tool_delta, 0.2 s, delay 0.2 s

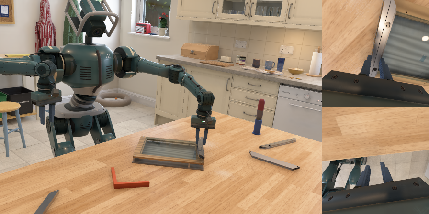R -428 432 1193, 0 100 -1, -58 0 -82, 29. L 226 543 1351, 1 100 0, -100 1 9, 23. Base. Camera 614, 2 28 96, 100 -7 0

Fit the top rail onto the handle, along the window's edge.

R500500500 L500499503500500500478
